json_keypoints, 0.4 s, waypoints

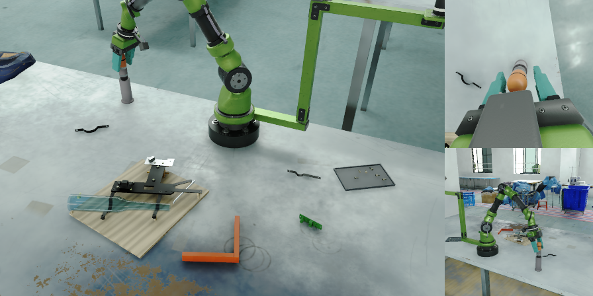R -39 -451 151, -2 -32 -95, -100 9 -1, 56. Camera 1054 430 787, -73 -33 -60, -41 91 0
{"arm": {"points": [-36.9, -411.7, 264.5, -1.5, -453.9, 151.3, -77.4, -447.3, 150.8]}}

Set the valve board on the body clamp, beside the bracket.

{"arm": {"points": [-16.9, -388.1, 323.2, 16.6, -426.1, 207.8, -60.5, -421.9, 209.8]}}
